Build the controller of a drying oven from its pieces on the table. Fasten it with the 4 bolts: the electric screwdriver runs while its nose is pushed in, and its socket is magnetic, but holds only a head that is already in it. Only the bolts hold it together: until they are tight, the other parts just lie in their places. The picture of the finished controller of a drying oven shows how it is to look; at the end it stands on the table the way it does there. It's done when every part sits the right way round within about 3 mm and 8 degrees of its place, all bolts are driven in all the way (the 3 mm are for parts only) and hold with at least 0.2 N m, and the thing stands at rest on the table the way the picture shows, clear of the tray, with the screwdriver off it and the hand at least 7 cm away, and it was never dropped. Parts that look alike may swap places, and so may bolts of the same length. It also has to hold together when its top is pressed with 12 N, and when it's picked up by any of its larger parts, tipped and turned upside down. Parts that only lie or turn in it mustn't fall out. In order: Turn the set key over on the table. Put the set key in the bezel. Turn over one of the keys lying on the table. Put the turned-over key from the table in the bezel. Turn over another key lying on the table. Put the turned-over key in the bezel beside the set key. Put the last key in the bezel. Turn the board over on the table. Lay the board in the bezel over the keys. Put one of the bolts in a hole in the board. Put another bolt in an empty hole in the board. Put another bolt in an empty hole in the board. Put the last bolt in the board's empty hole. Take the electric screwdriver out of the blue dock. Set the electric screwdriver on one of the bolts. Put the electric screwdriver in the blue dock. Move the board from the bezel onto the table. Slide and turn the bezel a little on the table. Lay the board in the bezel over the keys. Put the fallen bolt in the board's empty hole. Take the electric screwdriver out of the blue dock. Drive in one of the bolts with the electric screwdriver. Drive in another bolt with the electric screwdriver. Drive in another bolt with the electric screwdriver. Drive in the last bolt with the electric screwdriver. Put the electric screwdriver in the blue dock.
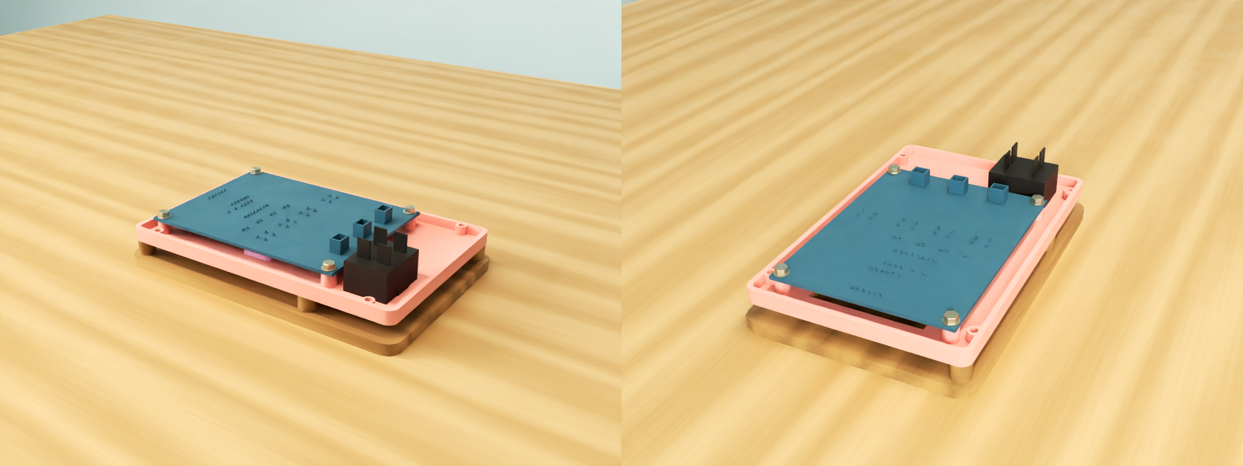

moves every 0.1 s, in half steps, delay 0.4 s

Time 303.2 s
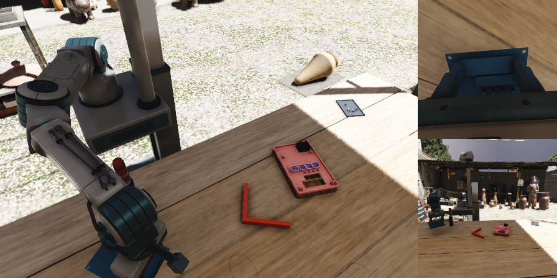C544 R473647305494600503459500409068e420583371

B425500498
B425500498
B425500498
B425500498
B426500498
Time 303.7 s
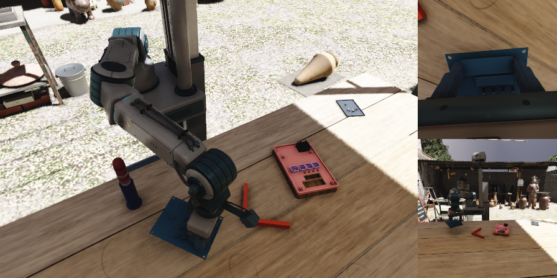C544 R502647323494600503459500409068e446583387

B428500498
B430500498
B432500499
B435500499
B438500499
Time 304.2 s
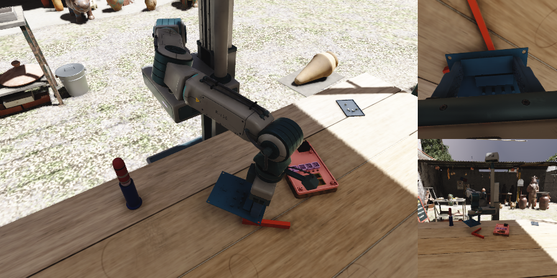C544 R536646343494600503458500409068e480583408

B441500498
B445500498
B449500499
B454500499
B459500499
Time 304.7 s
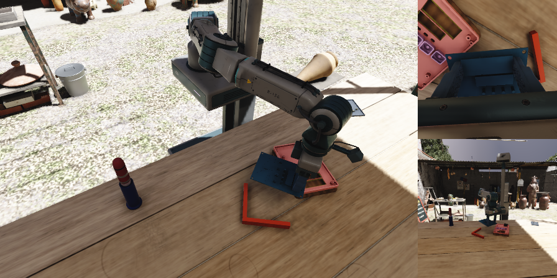C544 R568647363494600503458500409068e516583429

R500498500 B464500499
B468500499
R502500502 B474500499
B479500500
B485500500
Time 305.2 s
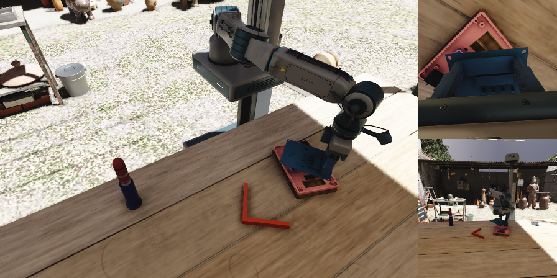C544 R588646374494600503457500409068e533583439

R500498500 B491500500
hold
hold
R500500500
hold
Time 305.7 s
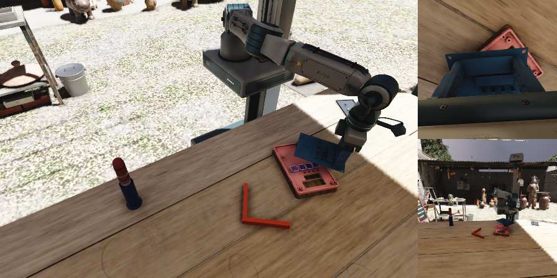C544 R599647381494600503457500410068e545583446

hold
hold
hold
hold
hold
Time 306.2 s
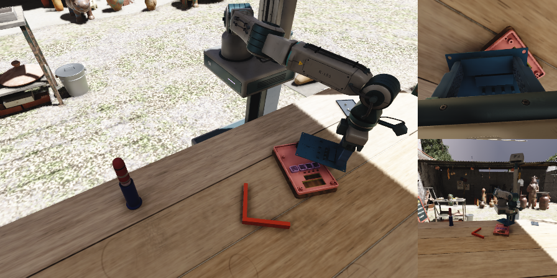C544 R600647381494600503457500410068e545583446

R498498502
R500498500
hold
hold
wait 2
R494500501500506500500
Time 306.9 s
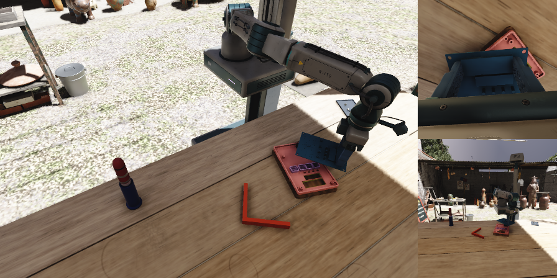C544 R600646381494600503457500410068e545583446

R481500503500514500500
R461498505500530500500
R438498507500548500500
R416498510500564500500
R401496512500576500500e400478508
R395494515502584498500
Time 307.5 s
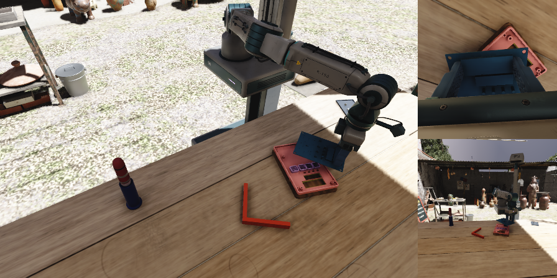C544 R597647382494600503451500413068e543582446

R395496515502586498500
R395498515502586500500e410474526
R395500517500586502500
R395500517500588500500e414474534
R391498517500588500500
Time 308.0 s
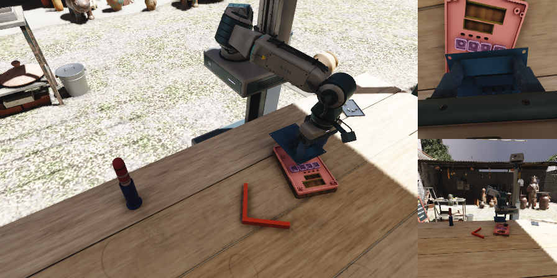C544 R570646385499600506405501469068e515574449

R391500515502586500500
R395500511502586500500e436478541
R397500512500586500500
R397498514500586500500e443476544
R395496515500586500500
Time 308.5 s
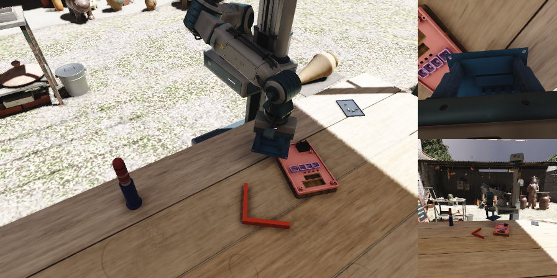C544 R542646390504600505412501548068e493566459

R393496515500586500500
R391498517500586500500e457478546
R392500519500586500500
R393502517500586500500
R393502513502584500500e475486533
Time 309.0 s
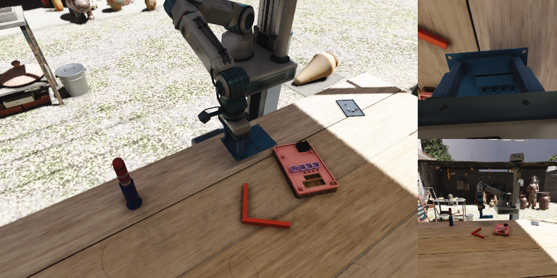C544 R517646394507600501466501594068e481561468

R399512512502580500500
R408528511500574502500e477506521
R420546511500564502500
R432564511500554500500
R447570507500542500500
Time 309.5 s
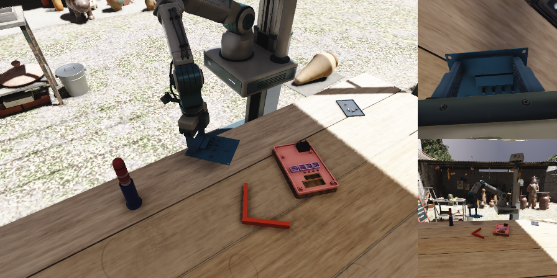C544 R486647398506600497550500587068e471556480

R465564505500530502500
R479550503498518502500
R492538503498510500500
R496528501
R500520500e494518497
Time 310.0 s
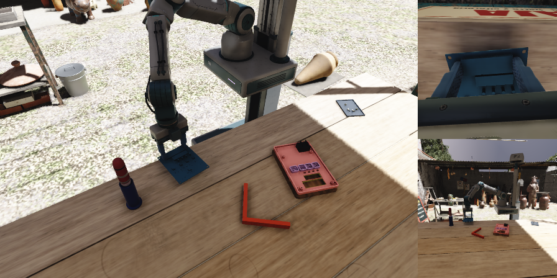C544 R470663400503600495583500555068e467562480

R502514500
R500508500
R500504500
hold
R500502500500500500515
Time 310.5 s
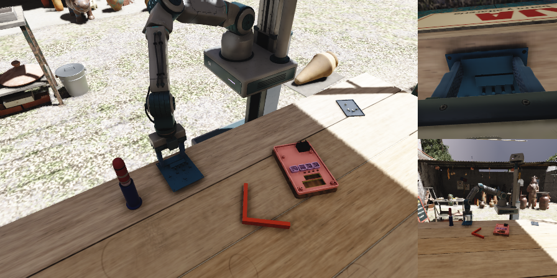C544 R469670400503600494586501551068e466567479

hold
hold
hold
hold
hold
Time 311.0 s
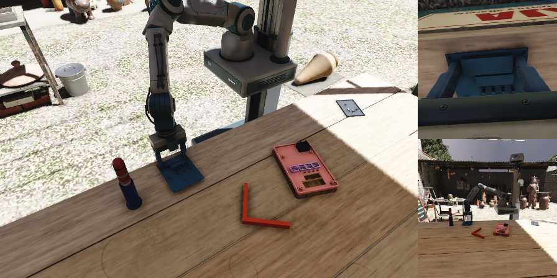C544 R469671400503600494586501551083e466567479

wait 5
R500498500
R500494500496500497500
R500494500487500492500
R500494502478502487500
R500494502465502479500
R500492500454500471500e426526593
R498494502446500468500
R498494500444500466500
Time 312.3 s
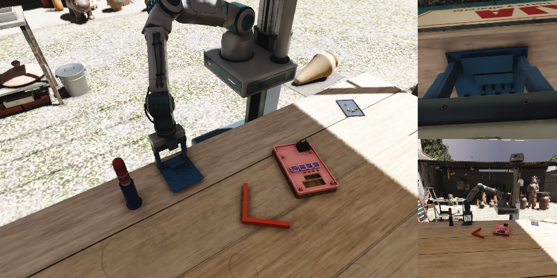C544 R469670400507599488586501551083e462566484

R500494500442498466500e426630623
R500494500442500466500
R498494500448500468500
R500494500454500471500e493676590
R500498500467500479500
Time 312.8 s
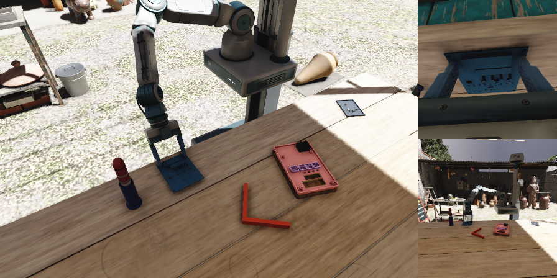C544 R469668400531579448586500551083e443583511

R500498500478500487500
R500498498489500492500
hold
R500500500498500500500
hold
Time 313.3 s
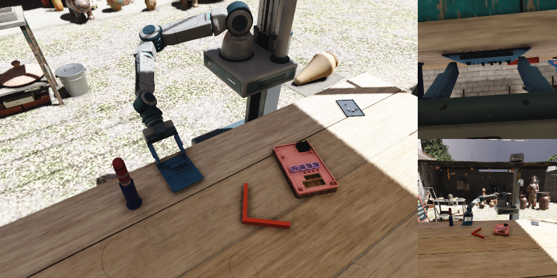C544 R468667400545546424586500551083e439616530

hold
hold
hold
hold
hold
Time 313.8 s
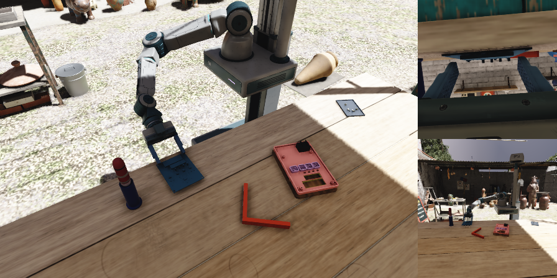C544 R469667400547540421586500551083e441622532

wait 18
R500502500
R500504502
R500504502
R500504502502498500500
R500504500
hold
hold
R500500500500500500460
R500500500500500500460
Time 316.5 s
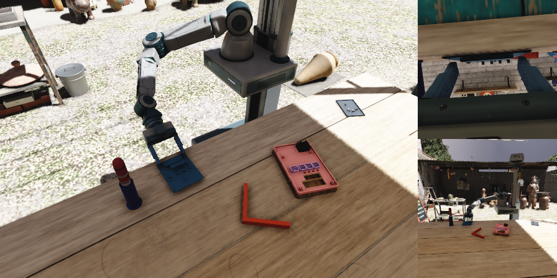C544 R469668400547541422586500551083e441622532

R500500500500500500460
R500500500500500500490
R500500500500500500490
R500500500500500500490
hold
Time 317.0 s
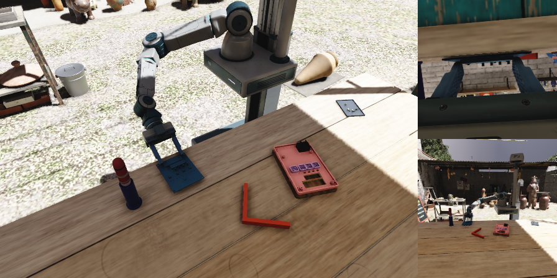C544 R469668400547541422586500552068e441623531

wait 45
R500496500
R500490500e499500504
R500476500
R500466502
R497456504493498505500
R495452509486494510500
R489454519479488519500
R482458528469482530500e506534541
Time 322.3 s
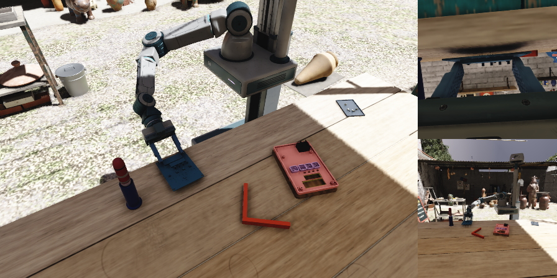C544 R468664400547541422586500552068e440620532

R477460533460480539500e509540548
R475462537455480544500e509528548
R479466537453480546500e508520546
R481472534451480546500e509524538
R484480524451482548500e512530530
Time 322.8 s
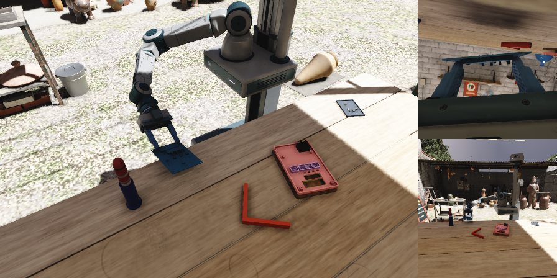C544 R465652406548534419576531558068e441623540

R492486515449486547500e515536520
R497494508449488545500e516542512
R499498504449490545500e520546505
R500500500447492545500e520548501
R500500498447496547500e521546497
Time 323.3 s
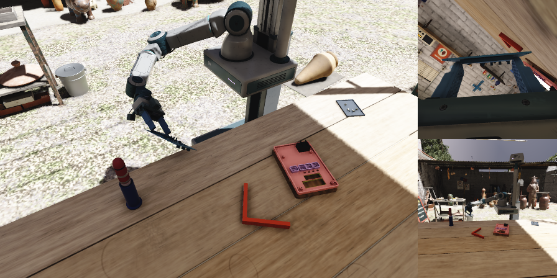C544 R460646413550518416542580542068e443630550

R500502498447498547500e521542497
R500504500447500547500e513526496
R502506500447504545500e507512495
R500506500447506545500e503504494
R502508502449508547500e501504492
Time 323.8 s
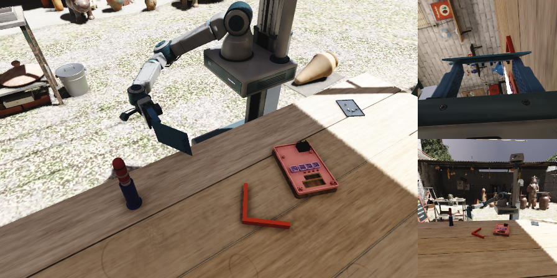C544 R460646413552500414500600499068e448642550

R500510500449512547500e500504488
R500512500447514545500e500504484
R500518500447516545500e501504478
R500524498449520545500e501504476
R500526498449522543500e500504472
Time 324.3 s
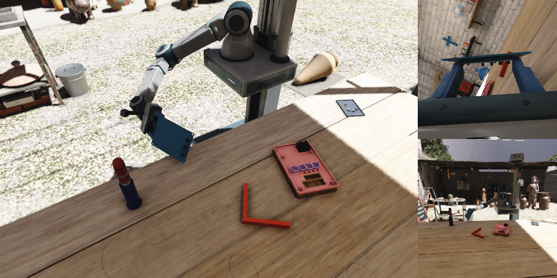C544 R460648413551481416459580456068e449644548

R500528500452524542500e501504466
R500528500454524540500e503504464
R502530498461522533500e504504460
R503532494470518524500e504504460
R505534491482512516500e505504462
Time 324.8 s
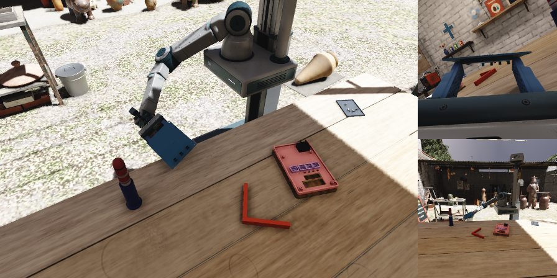C544 R459653413548464420428536440068e449645542

R508536489491506507500e505504464
R507536491e505504468
R505530493
R505522495500500502500e505500479
R503516494
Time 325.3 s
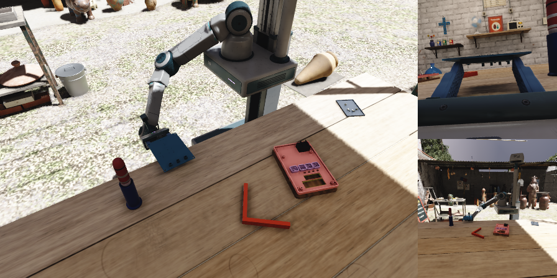C544 R460663411546453424415502448068e451646530

R503508496
hold
hold
hold
hold
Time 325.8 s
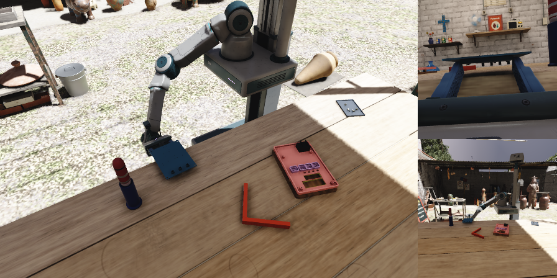C544 R461668410546453424415501448068e452646526

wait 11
R500500500e495492493
R500504500
R500506500e495492489
R500508502
R498508502e497492490
R500508502
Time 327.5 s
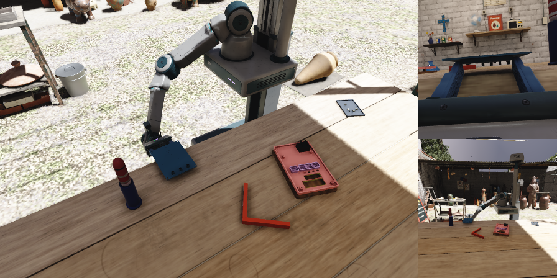C544 R461668410546454424415501448068e451645525

R500506500e500492488
R500506500
R500504500e498492488
hold
R500502500500500500500
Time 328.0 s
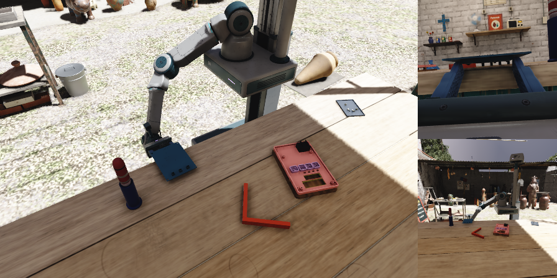C544 R461670410546454424415501448068e451644523

hold
hold
hold
hold
R500502500502500500514
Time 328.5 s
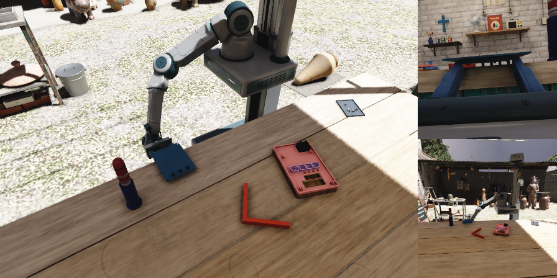C544 R461671410546453424415501448068e451643521

R500502500502500500513
hold
hold
hold
hold
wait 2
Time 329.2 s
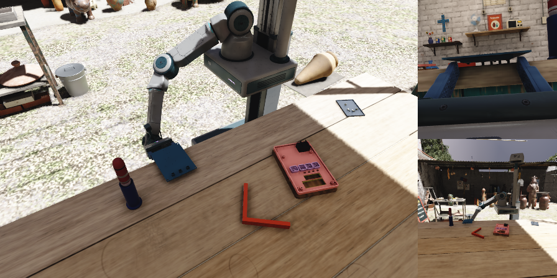C544 R461672410546453424415501448081e451643521

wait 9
R500500502500500500497
R497500508
R492502513
R487506520
R482508528
R481504536502498498500
R481498536509494495500
R484490528521490491500
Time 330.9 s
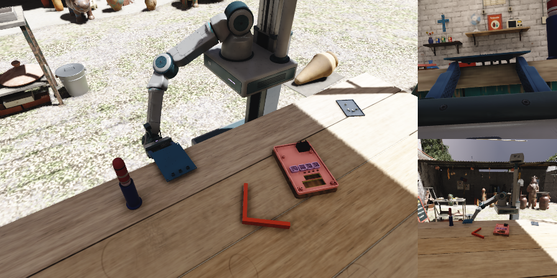C544 R460672412546453424415501448078e450643523

R487478518534486487500e464428529
R495466509545484480500
R497460504554484475500
R500456500560486474500
R498454498562488473500
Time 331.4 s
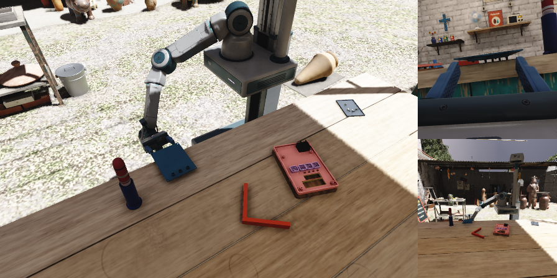C544 R456672419547458422417508445078e447639529

R503458496561492470500
R507466493561496470500
R510472487563500471500
R513478482563504471500e519378452
R516484476561510472500
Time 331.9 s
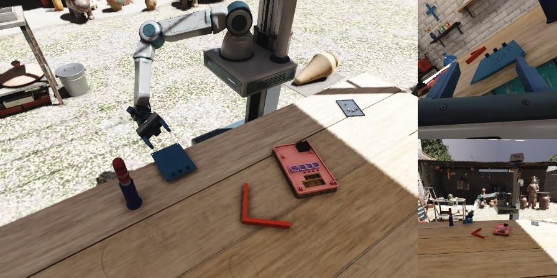C544 R455662421551488415431553451078e438608534

R516486472561514472500
R516488472561516472500
R518488470560520474500
R518488470558524476500
R518488472558528476500
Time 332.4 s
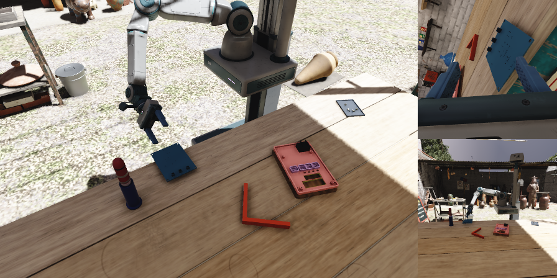C544 R458655417550526417453588499078e443571521

R516488474558532478500
R516488472557536480500
R516492472555540484500
R516498470553542485500
R519506468552544487500
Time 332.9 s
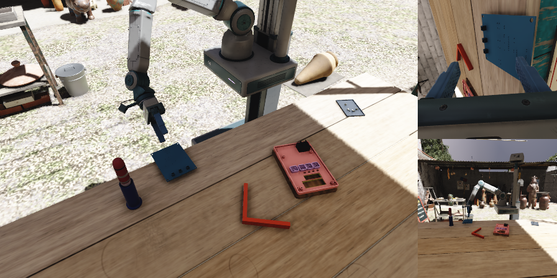C544 R462653410544554428477584549078e456552506

R519512468550548491500
R521518469549550495500
R519520468547552497500
R519524466545554498500
R519524468542556502500
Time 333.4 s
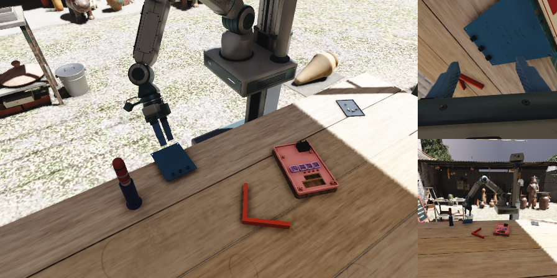C544 R467651402530582451518546587078e485540480

R521524469541556508500
R520522471539554510500
R516520474533550511500
R511516479525542512500
R508512487515528508500
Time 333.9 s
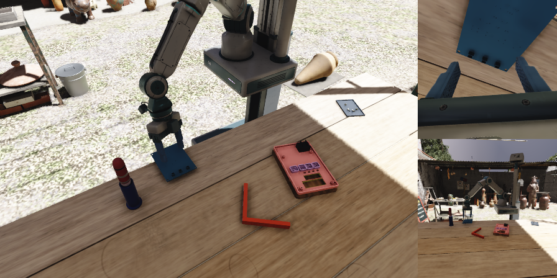C544 R472656394515596474557513581078e505546464

R505508493509516505500
R500504498504508503500
hold
hold
hold
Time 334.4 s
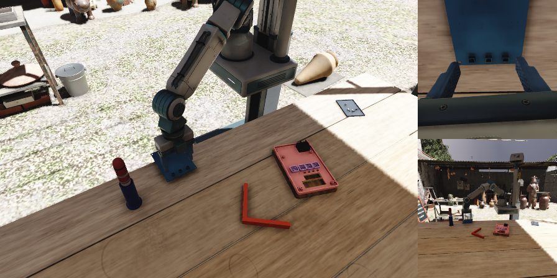C544 R476660387500600497584501554078e520561452

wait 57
R502504500
R502508498
R502514498
R502516498500500498500
R504518499
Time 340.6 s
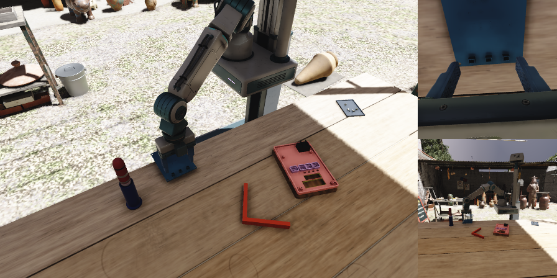C544 R476661387499600499586501551078e521563452

R502518500
R500518502
R500514502
R500508500
R500504500
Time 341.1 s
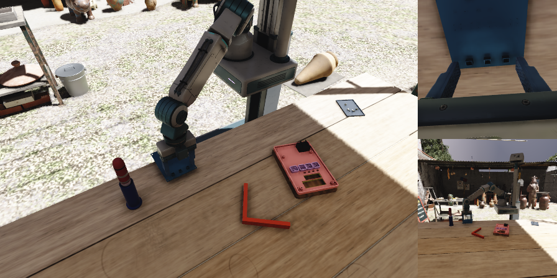C544 R477665387500600499586500551078e520565451

hold
hold
R500498500500500500460
R500498500500500500460
R500498500500500500460
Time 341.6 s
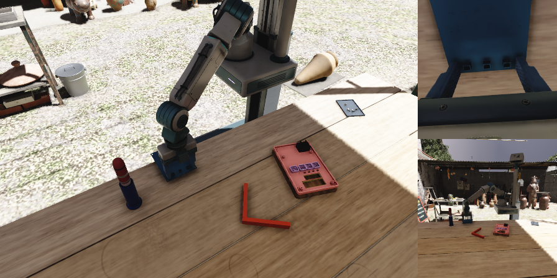C544 R477668387500600499586500551078e520567450

R500500500500500500490
R500500500500500500490
R500500502500500500490
hold
hold
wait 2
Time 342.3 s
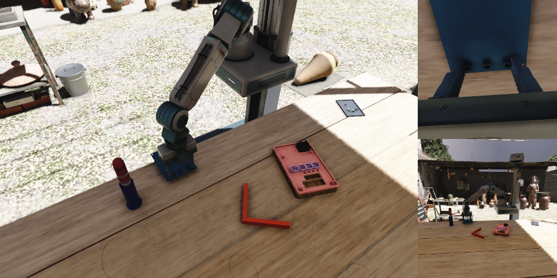C544 R477668387500600499586500551064e520567450

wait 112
R500496500
R500490500
R500478500
R504462501500496500500
R514448502500490500500
R528436504502480500500
R546432506502466500500e536450519
R564438507500452500500
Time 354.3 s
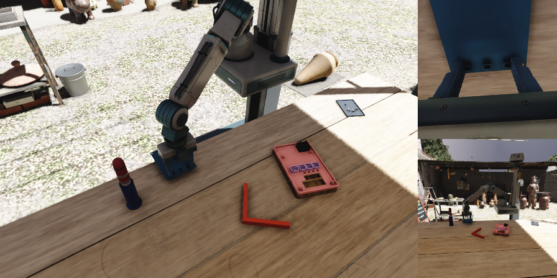C544 R477666387500600499586500551064e520565451

R578452509500440500500
R589468513502430500500
R597482514502422500500
R601492514500418500500
R603496515500418500500
